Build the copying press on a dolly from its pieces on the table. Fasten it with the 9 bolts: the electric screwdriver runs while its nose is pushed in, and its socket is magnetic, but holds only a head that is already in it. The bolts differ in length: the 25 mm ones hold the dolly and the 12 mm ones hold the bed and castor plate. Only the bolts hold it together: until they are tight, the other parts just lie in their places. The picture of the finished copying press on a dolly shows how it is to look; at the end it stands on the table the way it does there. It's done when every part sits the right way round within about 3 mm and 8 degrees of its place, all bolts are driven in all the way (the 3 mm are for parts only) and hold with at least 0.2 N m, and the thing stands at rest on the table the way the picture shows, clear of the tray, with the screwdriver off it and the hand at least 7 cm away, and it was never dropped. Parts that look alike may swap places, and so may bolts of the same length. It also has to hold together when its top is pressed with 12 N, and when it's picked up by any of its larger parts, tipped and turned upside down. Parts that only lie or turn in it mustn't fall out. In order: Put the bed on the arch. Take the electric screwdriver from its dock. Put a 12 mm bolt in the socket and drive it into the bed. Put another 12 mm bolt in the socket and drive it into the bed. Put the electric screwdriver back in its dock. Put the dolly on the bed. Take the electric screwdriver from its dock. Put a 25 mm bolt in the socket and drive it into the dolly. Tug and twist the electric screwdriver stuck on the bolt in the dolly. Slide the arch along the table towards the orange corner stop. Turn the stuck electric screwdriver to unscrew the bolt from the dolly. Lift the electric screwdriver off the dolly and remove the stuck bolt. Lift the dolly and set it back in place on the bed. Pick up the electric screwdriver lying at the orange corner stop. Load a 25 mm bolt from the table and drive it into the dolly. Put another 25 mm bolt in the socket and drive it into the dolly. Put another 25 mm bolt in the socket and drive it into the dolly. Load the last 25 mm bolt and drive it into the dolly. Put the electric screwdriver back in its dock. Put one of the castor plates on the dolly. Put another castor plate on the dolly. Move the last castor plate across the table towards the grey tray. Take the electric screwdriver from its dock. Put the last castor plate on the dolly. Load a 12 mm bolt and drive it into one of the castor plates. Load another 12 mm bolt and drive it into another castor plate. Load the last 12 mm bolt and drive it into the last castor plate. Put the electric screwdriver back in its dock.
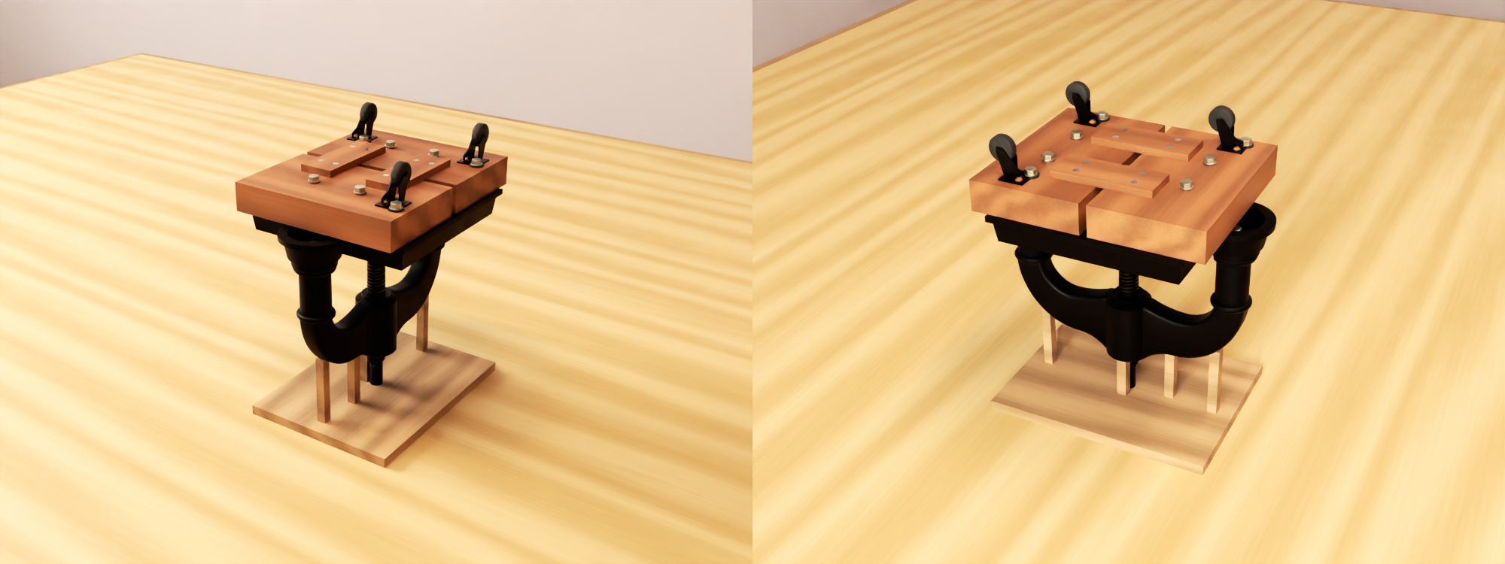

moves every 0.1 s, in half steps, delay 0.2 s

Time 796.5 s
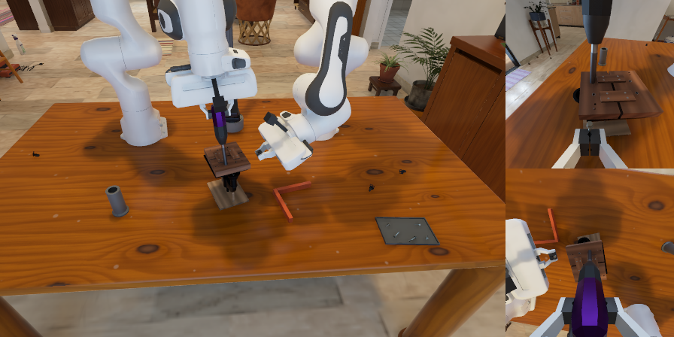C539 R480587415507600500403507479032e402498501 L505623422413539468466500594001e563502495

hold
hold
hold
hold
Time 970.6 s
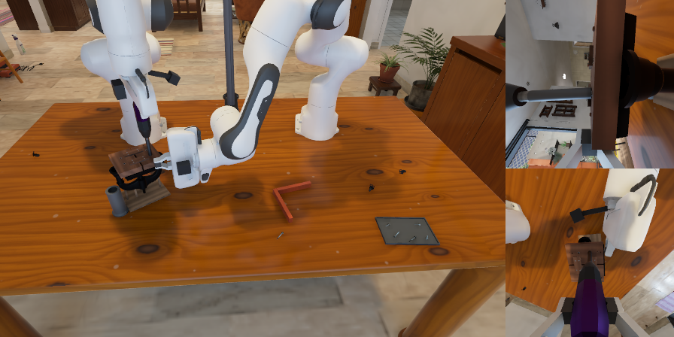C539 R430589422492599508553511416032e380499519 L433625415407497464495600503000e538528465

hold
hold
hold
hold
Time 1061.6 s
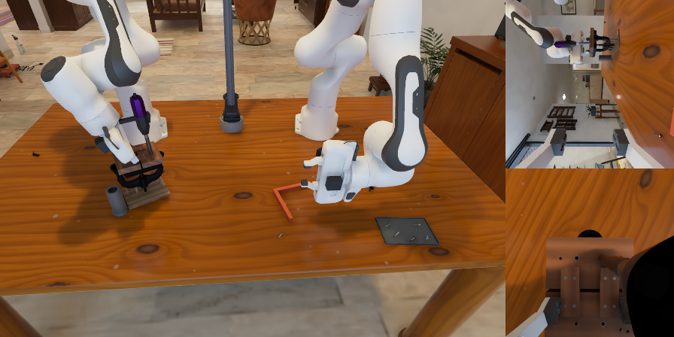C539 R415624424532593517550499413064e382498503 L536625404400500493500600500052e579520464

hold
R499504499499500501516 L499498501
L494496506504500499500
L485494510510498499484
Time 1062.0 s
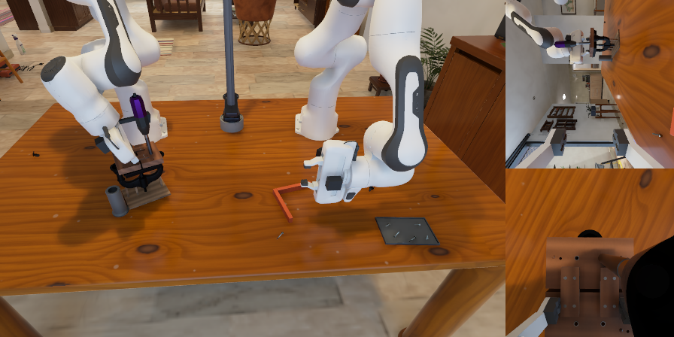C539 R415624424532593517550499413064e382498502 L536625404400500493500600500052e579520464

L470494513516498498500
L456496519523498500500
L442498524528496500500
R499502501 L434504530533494498500
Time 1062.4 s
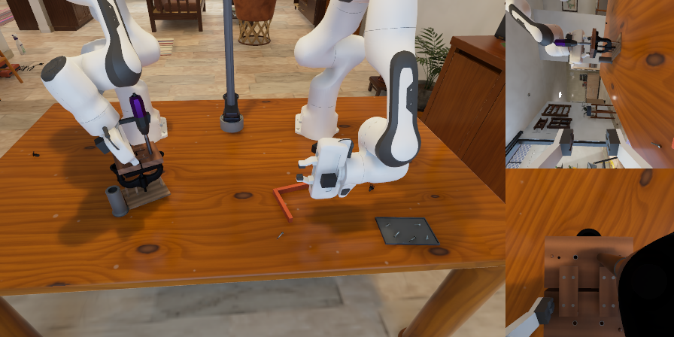C539 R415624424532593517550499413080e382498502 L531624406400501492501600509036e578518466

R497498500 L429508534534494500500
R496494499 L429514534534492500500
R493488496 L427518532535492498500
R487478493 L425520530535492498500
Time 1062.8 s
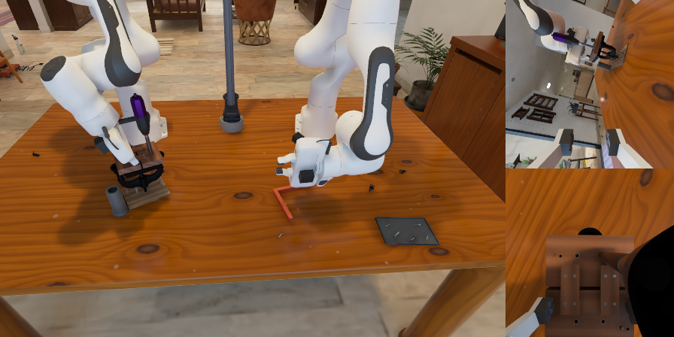C539 R414624424532593517550499413080e382498502 L517625413401504489500594534036e572515469

R483470489 L425524530534492500500
R477462486 L427526529534492500500
R470456482500502500500 L429526529535492501500
R465454479501504501500 L428522527535492501500
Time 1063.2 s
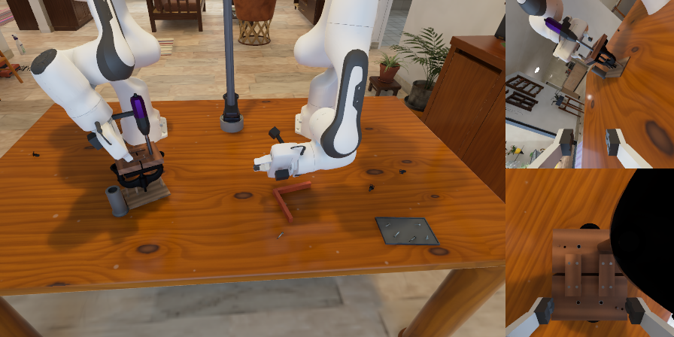C539 R412619422532593517550499413080e380498506 L501630419402508484497582557036e566514470

R465454479501508504500 L427522529533492501500e460508497
R466458480499516507500 L425522530533490501500
R467460479499524510500 L427526529535490501500
R469464478500528514500 L428524527534490503500
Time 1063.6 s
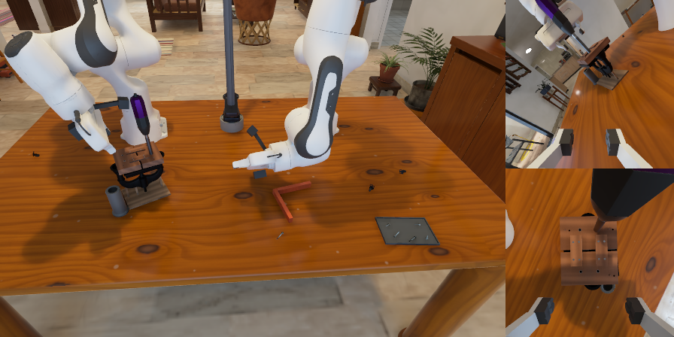C539 R403608417530594514544500410080e376499513 L483635426403511480491562578036e557517468

R470464476499532516500 L428524524534490503500
R472464480499532516500 L428522522533490501500
R473462479499532516500 L428520522534490503500
R473464479500534517500 L427520520533490504500
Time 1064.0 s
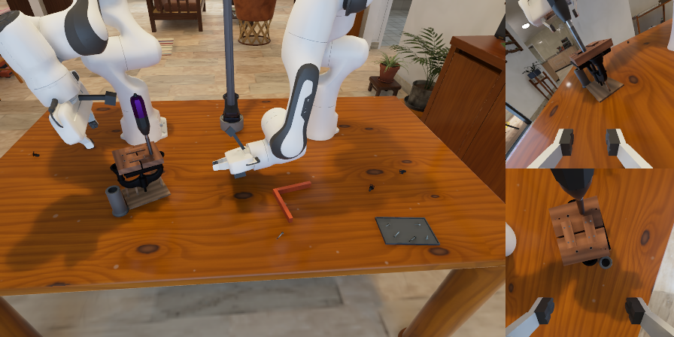C539 R397601413524597509524503403080e377499516 L470640431404514477485542590036e552520466

R470464479500534517500 L427520520533488504500
R467464479497532517500 L428520516531488503500
R467464479497532517500 L432516509528490503500
R470466479499530516500 L439512502523492503500
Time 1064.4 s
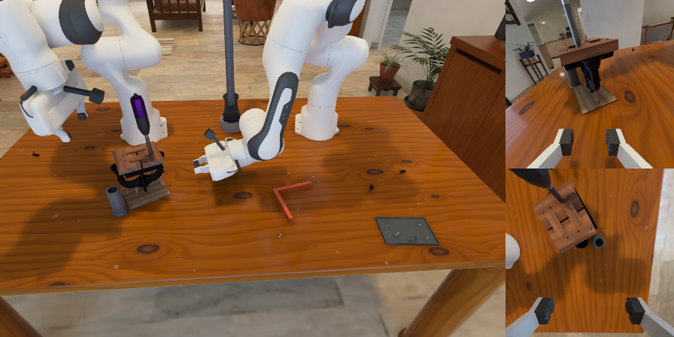C539 R391593409513599504498504400080e379499519 L454645435405517473476517596036e545525464

R474470483500526514500 L445508496516496501500
R482476487500520511500 L452506495508498500500
R489484492499514507500 L465502493503498500500
R493490496500508503500 L477500494
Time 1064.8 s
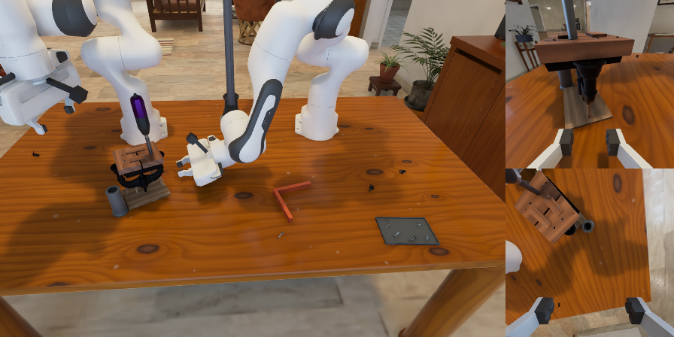C539 R385586405503600501476502403080e382499519 L441647435406520472472502596036e540531461

L484498496
L491498497
hold
hold
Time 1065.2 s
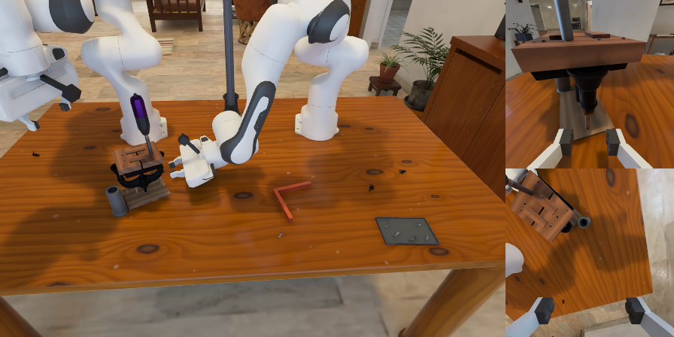C539 R384584404500600501471501404080e383499519 L436647434406520471471501596036e537534461

hold
L500500500
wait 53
L499500499
L496500499
L489502497500498500500
L483502494
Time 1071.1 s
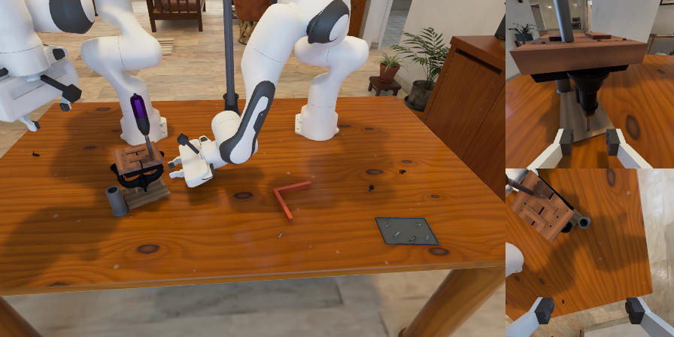C539 R384584404500600501471501404080e383499519 L435647434406520471471502596036e537534461

L479500493501498501500
L477498492
L477500494500498500500
L480500494500496500500
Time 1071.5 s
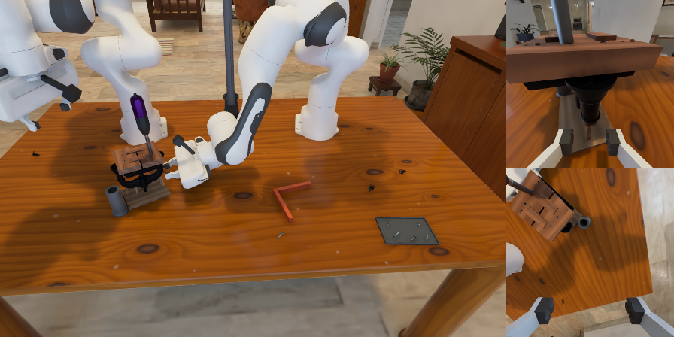C539 R384584404500600501471501404080e383499519 L432647432407520470470501595036e535535460

L484500496
L487500496
L490500496
hold
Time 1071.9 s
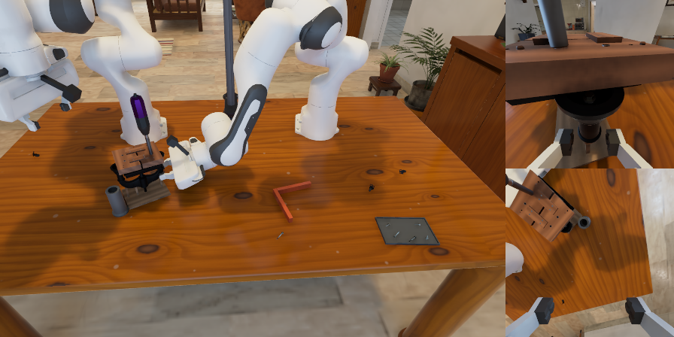C539 R384584404500600501471501404080e383499519 L427647431407519469468501595036e533538460

L497498497
L499500499500500500495
hold
hold
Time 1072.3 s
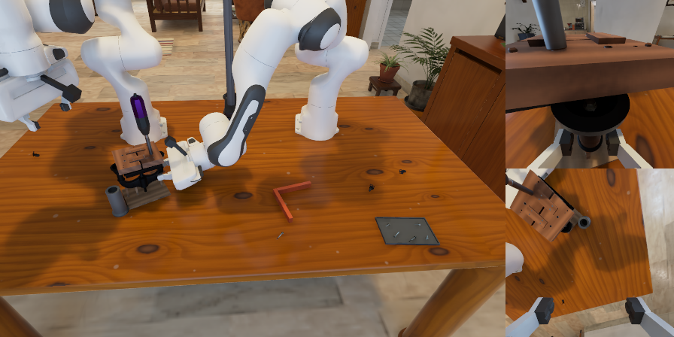C539 R384584404500600501471501404080e383499519 L426647431407519469468501595036e533538460

L500498500500500500495
hold
L500500500500500500495
hold
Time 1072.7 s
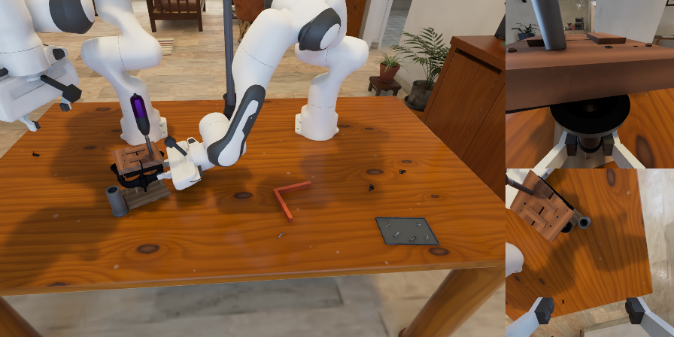C539 R384584404500600501471501404080e383499519 L426647431407519469468501595026e533538460

L500500500500500500495
hold
L500500503500500500495
hold
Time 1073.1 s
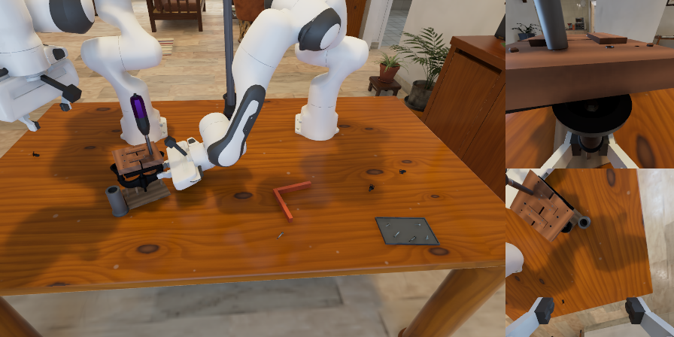C539 R384584404500600501471501404080e383499519 L426647431407520468468501595017e533538460

hold
hold
L500500503501504501505
hold
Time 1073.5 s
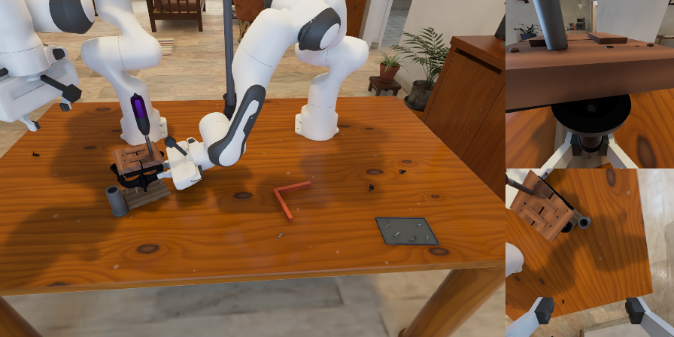C539 R384584404500600501471501404080e383499519 L426647431408520467467501594016e533538460

hold
hold
hold
hold
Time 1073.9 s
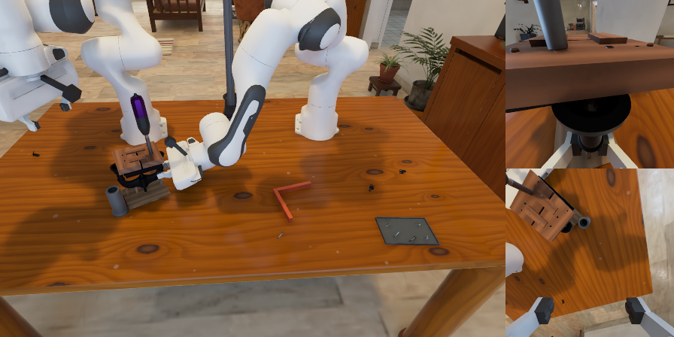C539 R384584404500600501471501404080e383499519 L426647431407519467467501594016e533538460

L499500501500502500500
hold
hold
hold
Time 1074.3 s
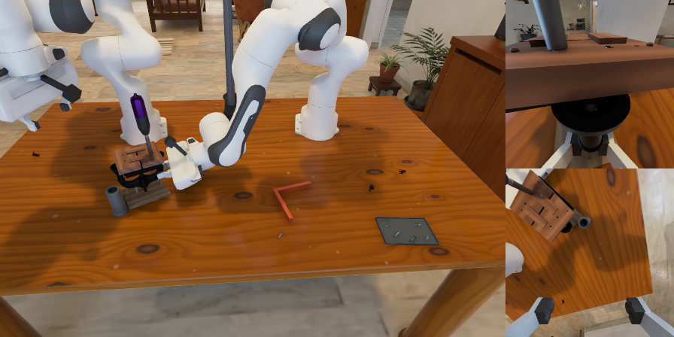C539 R384584404500600501471501404080e383499519 L426647431408519467467502594016e533538460

hold
hold
hold
hold
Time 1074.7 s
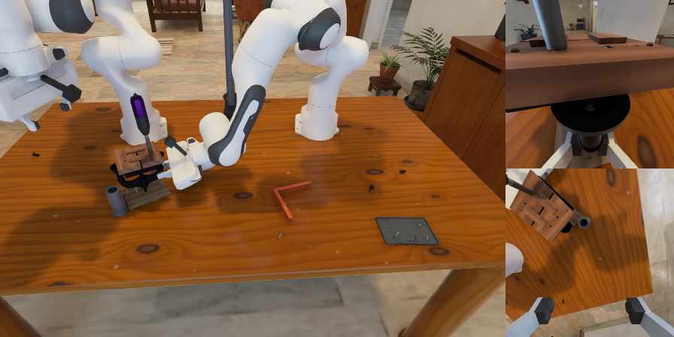C539 R384584404500600501471501404080e383499519 L426647431408519467467502594016e533538460

L500498503
L501498504
L503500506
L504500504
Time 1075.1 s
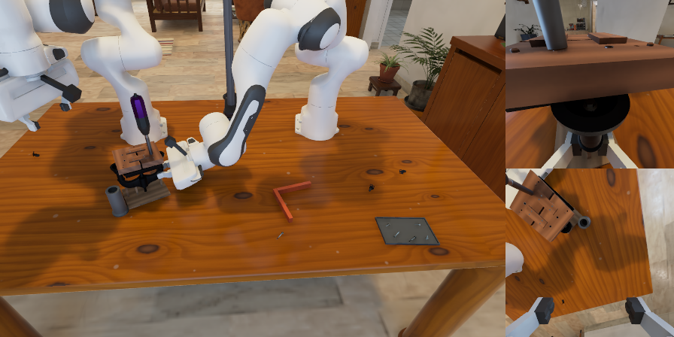C539 R384584404500600501471501404080e383499519 L427647431408519467467502594016e533538460

L506498506501504501505
L507498507
L509498506
L507500504500500500505
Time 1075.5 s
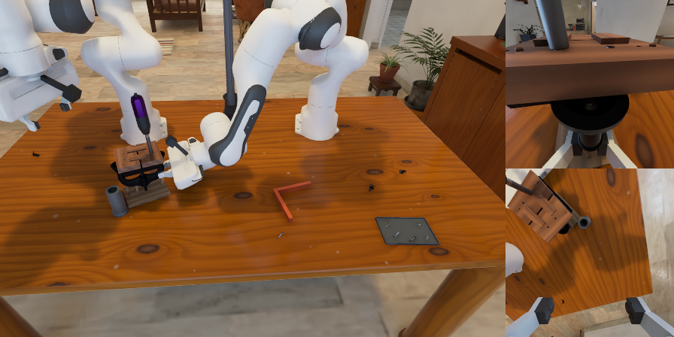C539 R384584404500600501471501404080e383499519 L427647431407519468468501595014e533538460

L506500503500500500505
L507500504
L511500506
L514500508
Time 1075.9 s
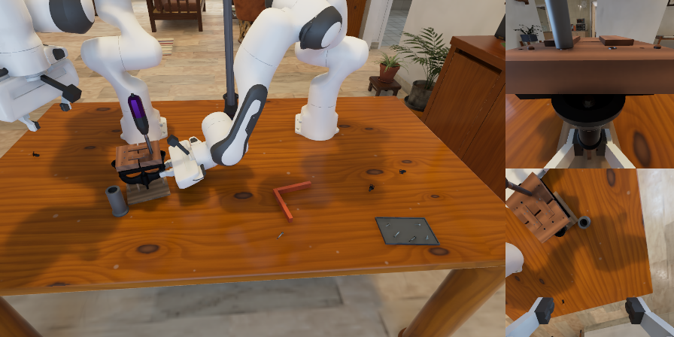C539 R384584404500600501471501404080e383499519 L428647432407519467467501594012e533537460

L513500507500502500505
L511500508500502500500
L511500508
L514500508
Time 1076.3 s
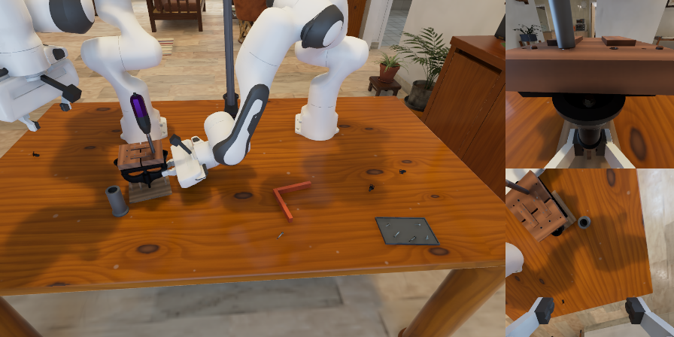C539 R384584404500600501471501404080e383499519 L430647433407519468467500595012e534536460

L513500507
hold
L507500504
hold
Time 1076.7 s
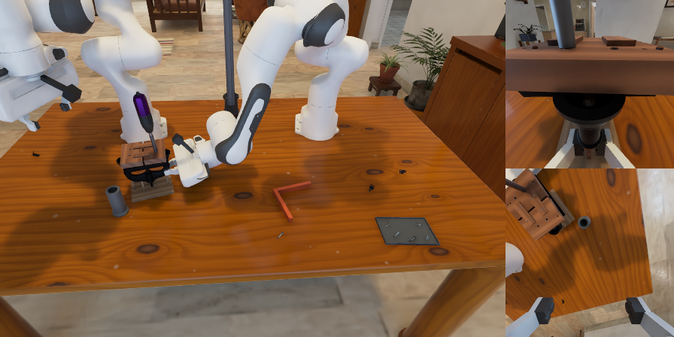C539 R384584404500600501471501404080e383499519 L431647434407519468468500595012e535536460

hold
hold
hold
hold
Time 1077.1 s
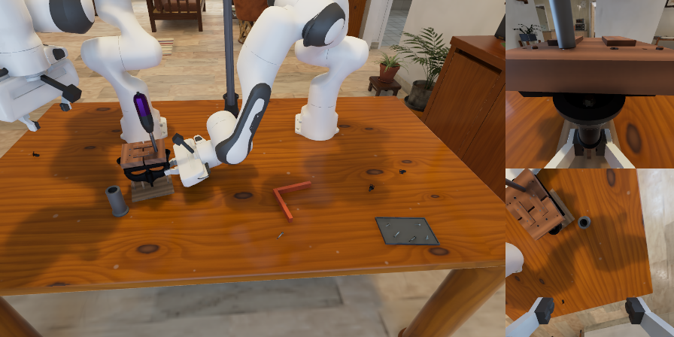C539 R384584404500600501471501404080e383499519 L431647434407519468468500595012e535536461

hold
hold
hold
hold
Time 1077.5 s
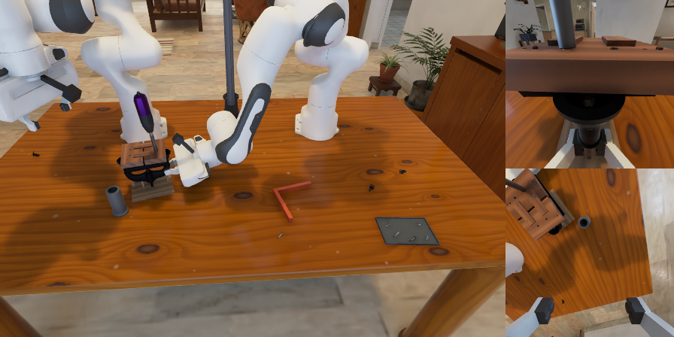C539 R384584404500600501471501404080e383499519 L431647434407519468468500595012e535536461

L506500503
hold
hold
hold
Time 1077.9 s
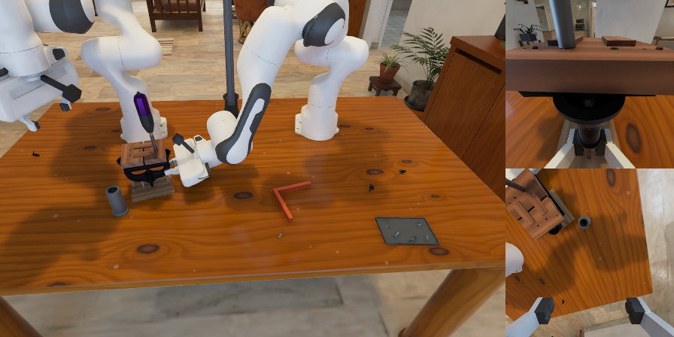C539 R384584404500600501471501404080e383499519 L431647434407519468468500595012e535536461

hold
hold
hold
hold
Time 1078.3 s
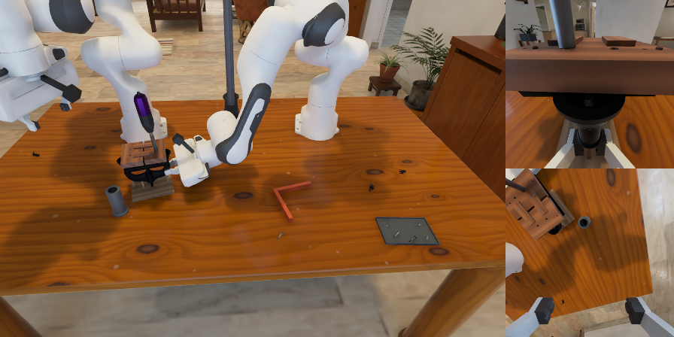C539 R384584404500600501471501404080e383499519 L431647434407519468468500595012e535536461

hold
hold
hold
hold
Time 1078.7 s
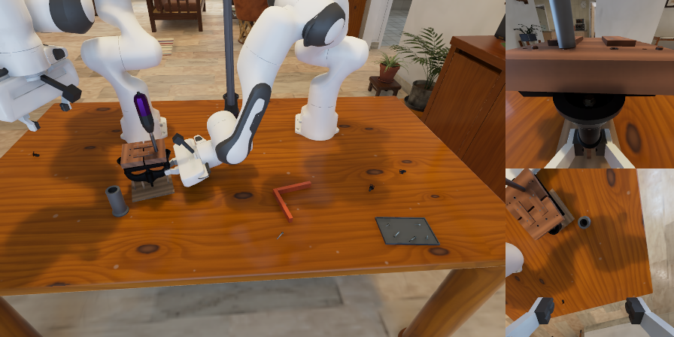C539 R384584404500600501471501404080e383499519 L431647434407519468468500595012e535536461

hold
hold
hold
hold
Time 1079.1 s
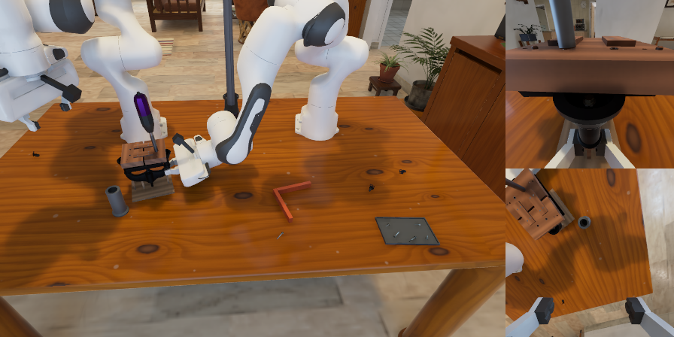C539 R384584404500600501471501404080e383499519 L431647434407519468468500595012e535535461

hold
hold
hold
hold
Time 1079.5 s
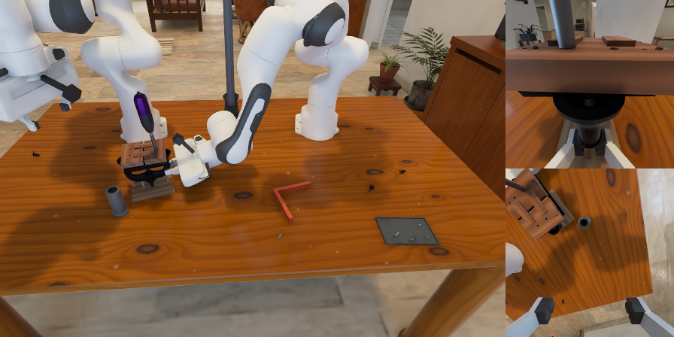C539 R384584404500600501471501404080e383499519 L432647434407519468468500595012e535535461

hold
hold
hold
hold
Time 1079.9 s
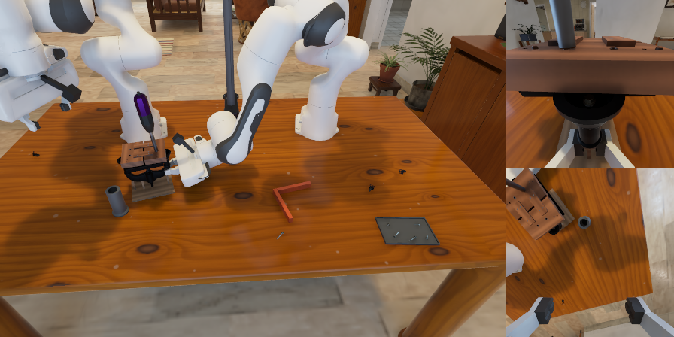C539 R384584404500600501471501404080e383499519 L432647434407519468468500595012e535535461

hold
hold
hold
hold
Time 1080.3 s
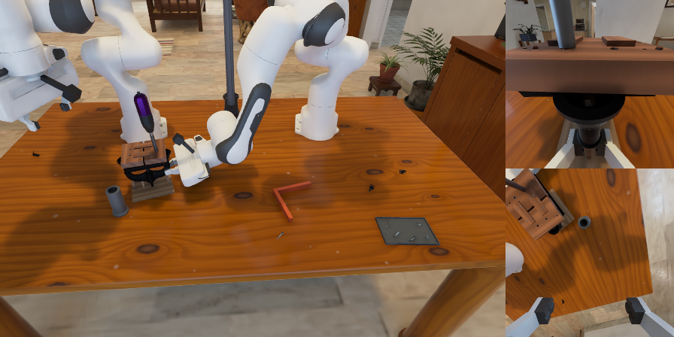C539 R384584404500600501471501404080e383499519 L432647434407519468468500595012e535535461

hold
hold
hold
hold
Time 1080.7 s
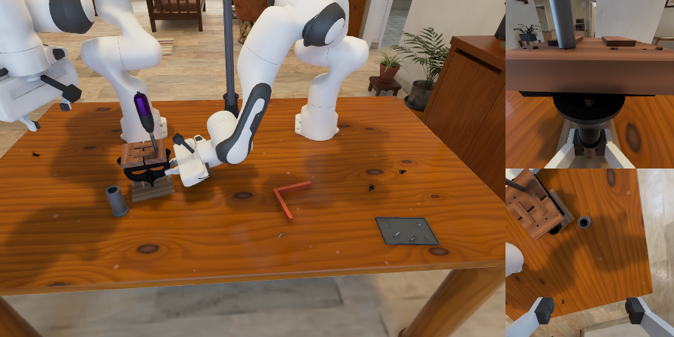C539 R384584404500600501471501404080e383499519 L432647434407519468468500595012e535535461

hold
hold
hold
hold
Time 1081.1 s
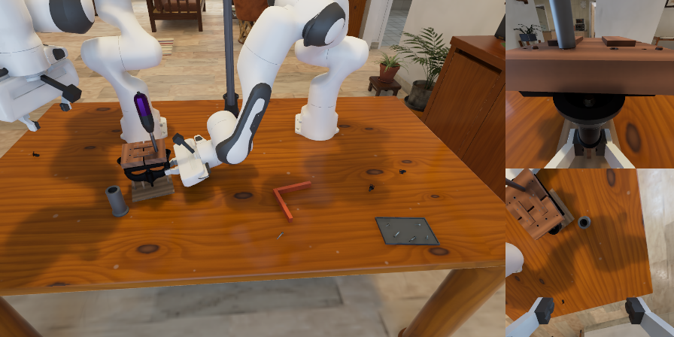C539 R384584404500600501471501404080e383499519 L432647434407519468468500595012e535535461

hold
hold
hold
hold
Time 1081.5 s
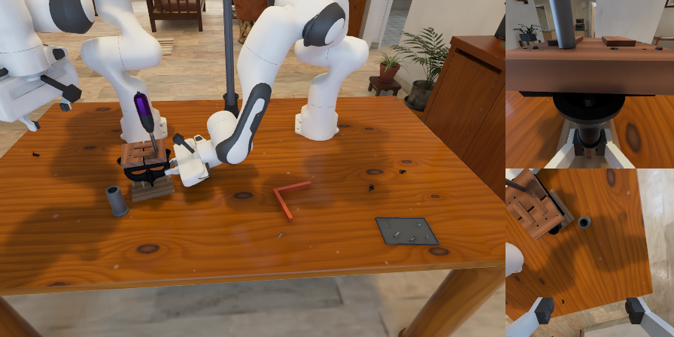C539 R384584404500600501471501404080e383499519 L432647434407519468468500595012e535535461

hold
hold
hold
hold
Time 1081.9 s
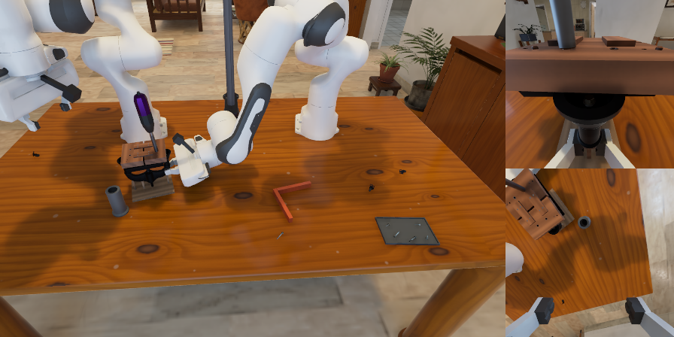C539 R384584404500600501471501404080e383499519 L432647434407519468468500595012e535535461

hold
hold
hold
hold
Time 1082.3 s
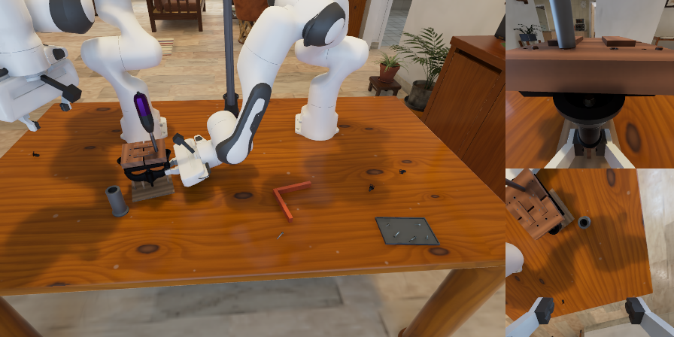C539 R384584404500600501471501404080e383499519 L432647434407519468468500595012e535535461

hold
hold
hold
hold
